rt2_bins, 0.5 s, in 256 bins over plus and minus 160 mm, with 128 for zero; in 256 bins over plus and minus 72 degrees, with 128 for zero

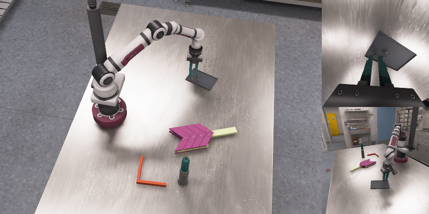R 371 313 33, 2 -21 -98, 100 9 0, 15. Camera 445 -1022 1514, -11 59 -80, 98 19 1

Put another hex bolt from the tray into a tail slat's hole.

0 127 127 118 128 128 122 207
